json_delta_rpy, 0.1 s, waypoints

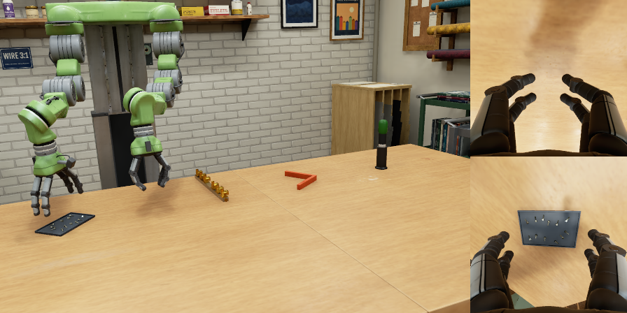R 604 -277 844, -9 8 -99, 76 -64 -12, 126, tips 19 -71 147, 18 71 147, -18 71 147, -18 -72 147. L 633 -9 858, 17 3 -99, -2 100 2, 42, tips 19 28 146, 18 -29 147, -18 -29 147, -18 29 147. Base. Camera 1857 -187 1242, -91 34 -25, 36 93 -5

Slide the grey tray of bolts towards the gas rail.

{"right": {"position": {"x": 0.0, "y": 0.0, "z": -6.0}, "rotation": {"roll": 0.4, "pitch": 0.0, "yaw": 0.0}, "thumb": {"thumb_x": 0.0, "thumb_y": 0.1, "thumb_z": 0.0}, "index": {"index_x": 0.0, "index_y": 0.2, "index_z": 0.0}, "middle": {"middle_x": 0.0, "middle_y": -0.1, "middle_z": 0.1}, "ring": {"ring_x": 0.0, "ring_y": 0.1, "ring_z": 0.1}}, "left": {"position": {"x": 0.0, "y": -0.1, "z": 0.1}, "rotation": {"roll": 0.1, "pitch": 0.5, "yaw": 0.1}, "thumb": {"thumb_x": 0.0, "thumb_y": 0.1, "thumb_z": 0.0}, "index": {"index_x": 0.0, "index_y": -0.1, "index_z": 0.1}, "middle": {"middle_x": 0.0, "middle_y": 0.5, "middle_z": 0.2}, "ring": {"ring_x": 0.0, "ring_y": 0.3, "ring_z": 0.1}}, "base": {"forward": 0.1, "left": -0.1, "turn_left": 0.0}}
